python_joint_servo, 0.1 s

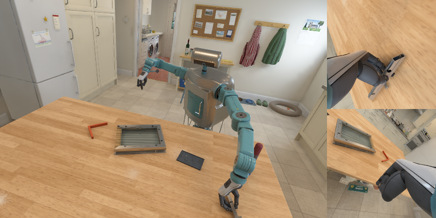R joints 115 71 -83 119 85 -69 26, 526 -269 956, 1 0 -100, 91 43 1, 0, tips 21 44 81, 18 46 124, 6 44 74. L joints 99 62 -100 25 107 -60 -81, 520 727 785, -17 54 -82, -76 46 46, 8, tips 15 -34 124, 25 -57 126, 6 -58 125. Torso joints 164. Base. Camera 1079 919 1501, -49 -73 -48, -86 50 10
right.servo_j([2.006, 1.232, -1.446, 2.076, 1.486, -1.198, 0.452])
right.gripper.move(0.000)
right.move_thumb(0.021, 0.044, 0.081)
right.move_index(0.018, 0.046, 0.124)
right.move_middle(0.006, 0.044, 0.074)
left.servo_j([1.731, 1.077, -1.739, 0.445, 1.875, -1.050, -1.421])
left.gripper.move(0.008)
left.move_thumb(0.015, -0.034, 0.124)
left.move_index(0.025, -0.057, 0.126)
left.move_middle(0.006, -0.058, 0.125)
torso.move(0.164)
base.move(0.000, 0.000, 0.000)

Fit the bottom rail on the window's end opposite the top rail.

right.move_thumb(0.021, 0.045, 0.081)
right.move_index(0.017, 0.048, 0.125)
right.move_middle(0.006, 0.043, 0.075)
left.servo_j([1.737, 1.080, -1.740, 0.450, 1.871, -1.054, -1.418])
left.gripper.move(0.000)
left.move_thumb(0.017, -0.053, 0.117)
left.move_index(0.022, -0.046, 0.122)
left.move_middle(0.006, -0.049, 0.121)
